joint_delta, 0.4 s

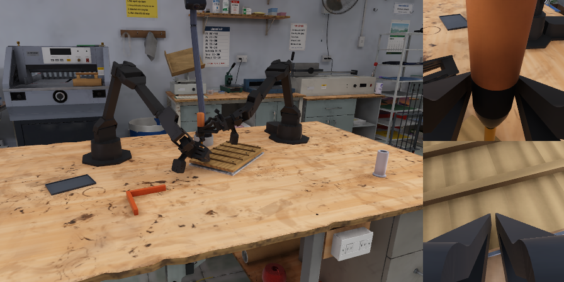R joints 37 26 106 61 56 -119, 321 -91 796, -32 67 -67, 90 43 0, 4. L joints 59 25 98 100 40 61, 244 -92 905, -18 -93 -33, -98 19 0, 30. Camera 1417 -471 1230, -90 33 -29, 34 94 1

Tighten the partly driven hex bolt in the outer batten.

L501494502502496501490
